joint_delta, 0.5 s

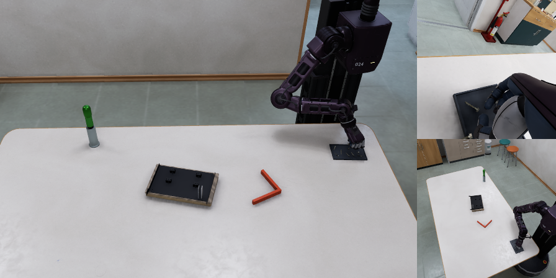R joints 3 43 -51 132 13 -69 44, 296 -66 22, -14 9 -99, 91 40 -9, 2, tips 15 28 90, 15 50 91, 6 36 62, -8 33 56, -18 33 50. Torso joints 686. Base. Camera 1550 -1028 1328, -73 17 -66, 22 97 1

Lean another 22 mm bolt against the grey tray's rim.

R499468486463478518493499t500500500i500500500m500500500r500500500l500500500
